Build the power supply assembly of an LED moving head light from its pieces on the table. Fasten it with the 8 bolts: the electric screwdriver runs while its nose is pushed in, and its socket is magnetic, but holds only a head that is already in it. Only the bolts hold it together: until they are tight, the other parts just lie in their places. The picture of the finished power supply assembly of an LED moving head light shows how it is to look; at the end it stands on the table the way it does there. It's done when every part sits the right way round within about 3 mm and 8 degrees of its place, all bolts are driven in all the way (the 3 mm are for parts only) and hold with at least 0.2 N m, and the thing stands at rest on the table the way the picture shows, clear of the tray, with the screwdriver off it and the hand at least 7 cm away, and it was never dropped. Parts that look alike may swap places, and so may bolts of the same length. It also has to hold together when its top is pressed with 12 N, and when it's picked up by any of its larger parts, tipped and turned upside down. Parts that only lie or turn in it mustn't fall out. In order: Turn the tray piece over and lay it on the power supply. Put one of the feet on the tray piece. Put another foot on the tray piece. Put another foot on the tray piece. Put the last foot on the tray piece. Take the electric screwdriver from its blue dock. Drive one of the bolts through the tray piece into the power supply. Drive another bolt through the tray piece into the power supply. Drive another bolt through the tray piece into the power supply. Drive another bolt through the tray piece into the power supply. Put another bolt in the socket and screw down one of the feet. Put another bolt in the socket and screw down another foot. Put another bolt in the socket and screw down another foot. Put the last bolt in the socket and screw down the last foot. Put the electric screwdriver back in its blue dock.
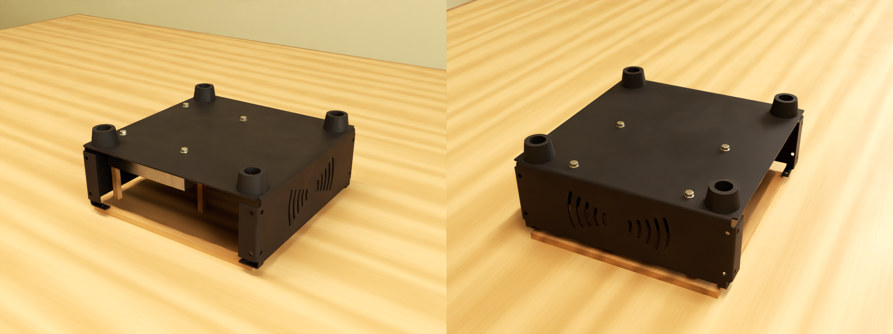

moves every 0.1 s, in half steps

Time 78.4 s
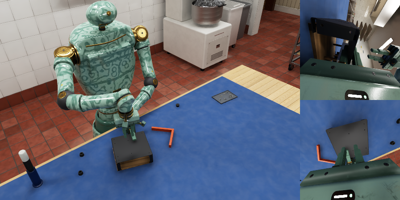C536 R461709464500600500404500474024e391665482 L465733479527500404501400500013e487714591

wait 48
L500500502
R494502499 L497498508
R484506496 L494498517
R469510493 L490498533
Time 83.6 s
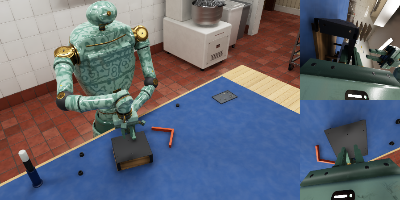C536 R458710464500600500404500474024e390665482 L464733482527500404500400500013e487714593

R455516487500500500504 L487498545e513512532
R438522481 L486500555
R424528476500500500503 L484500561
R416530473 L482500560
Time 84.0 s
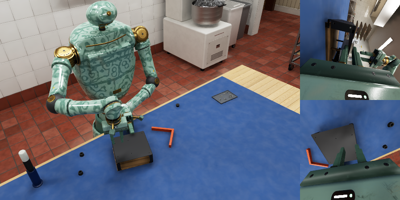C536 R445715459501600500404500474031e378669481 L461733494527500404501400500013e489717601

R412532473500500500503e425524508 L484498553
R410536472 L490490537
R410536472500500502503 L496482522
R410534472 L509476525504500500500
